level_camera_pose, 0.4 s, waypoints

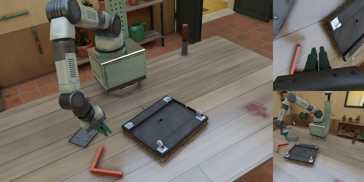R -194 772 795, 43 89 14, 83 -45 32, 10. Camera 869, -5 58 81, 100 9 0
R452693449543589514583455532010

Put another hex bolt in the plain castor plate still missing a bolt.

R437694459548587508557462573010
